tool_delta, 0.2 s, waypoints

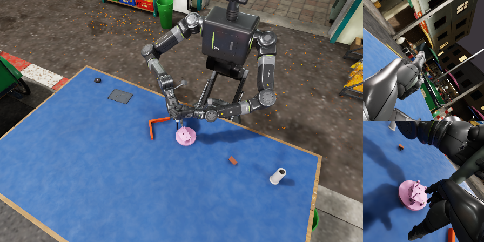R -25 985 734, 10 98 -15, 34 -18 -92, 68, tips 15 -11 124, 16 101 125, 7 43 74, -10 40 66, -22 39 60. L -70 805 704, -78 -20 59, 58 11 81, 0, tips 55 -100 78, 21 -39 79, 5 -34 72, -11 -32 69, -29 -44 74. Base. Camera 1065, -1 81 59, 100 1 0

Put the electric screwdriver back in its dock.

R500500500500500500501t500500500i499502499m500500500r500500500l500500500 L513499501500499500500t500500500i500500497m500498498r500498499l500500498 B500500500
